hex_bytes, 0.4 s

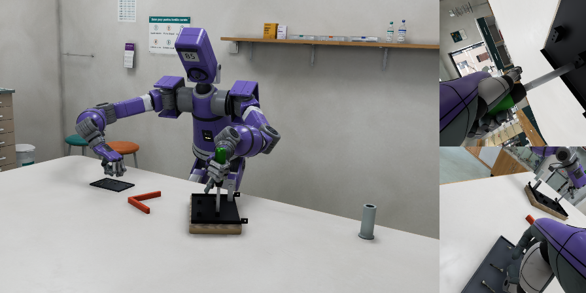R -392 532 1646, 6 100 -3, 92 -6 -40, 4, tips 18 33 107, 18 61 108, 6 44 74, -10 40 66. L 45 403 1251, 50 32 -80, 86 -9 50, 0, tips 65 -95 79, 21 -30 72, 5 -28 60, -11 -25 55. Base. Camera 1324, 1 23 97, 100 -4 0

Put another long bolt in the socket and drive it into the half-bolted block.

8127FF82A7FF8007F2F50800800800800800800800800800800800800800800800800800800FFF800800800800800800800800800800800800800800800
